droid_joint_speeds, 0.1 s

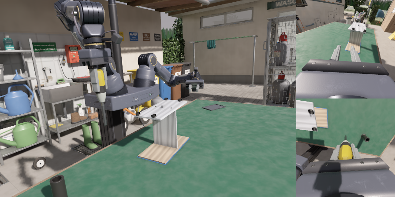R joints 55 23 32 77 -30 76 -38, 418 -515 342, 0 1 -100, 29 -96 -1, 33. L joints 86 103 84 112 124 -48 -67, 438 146 206, 34 -92 -19, -94 -35 0, 32. Torso joints 595. Base. Camera 929 -908 436, -61 76 -23, 79 61 -7

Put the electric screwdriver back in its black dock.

[0.16, 0.34, -0.18, -0.59, -0.01, 0.07, -0.29, 1.00, 0.00, 0.00, 0.00, 0.00, 0.00, 0.00, 0.00, 0.71, 0.000, 0.000, 0.000, 0.00]
